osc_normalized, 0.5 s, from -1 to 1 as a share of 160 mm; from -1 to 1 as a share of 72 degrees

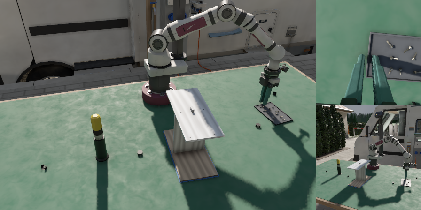R 207 451 23, 0 0 -100, 100 10 0, 12. Camera 1079 -308 745, -78 22 -58, 27 96 0

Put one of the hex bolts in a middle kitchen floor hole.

[0.004, 0.006, -0.034, 0.000, 0.000, 0.000, 0.69]
